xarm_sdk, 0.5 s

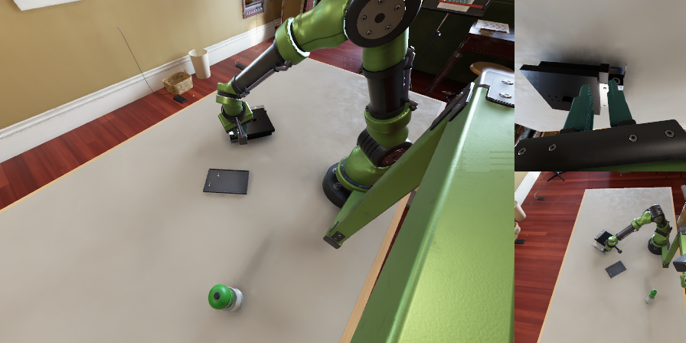R 407 96 95, 28 -36 -89, 41 88 -22, 24. Camera 28 444 537, 38 -45 -81, -76 -65 0
arm.set_servo_cartesian([406.9, 96.1, 95.2, -166.0, 23.3, 160.6])
arm.set_gripper_position(214)

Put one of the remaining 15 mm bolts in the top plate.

arm.set_servo_cartesian([400.8, 118.0, 90.1, -153.9, 20.2, 182.8])
